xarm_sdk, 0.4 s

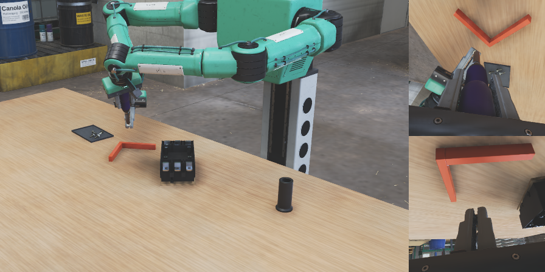R 531 -216 856, 48 48 -74, -71 70 -1, 4. L 600 -145 968, -41 -41 -81, 88 -41 -24, 35. Camera 1588 1117 1479, -68 -63 -37, -68 73 1
right.set_servo_cartesian([531.1, -215.9, 855.8, -179.5, 42.7, -134.4])
right.set_gripper_position(29)
left.set_servo_cartesian([599.8, -145.1, 968.3, -163.9, 32.1, 73.9])
left.set_gripper_position(267)

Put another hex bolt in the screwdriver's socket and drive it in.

right.set_servo_cartesian([531.1, -215.8, 855.9, -179.5, 42.7, -134.4])
right.set_gripper_position(0)
left.set_servo_cartesian([595.2, -147.9, 965.1, -163.8, 32.2, 73.9])
left.set_gripper_position(3)
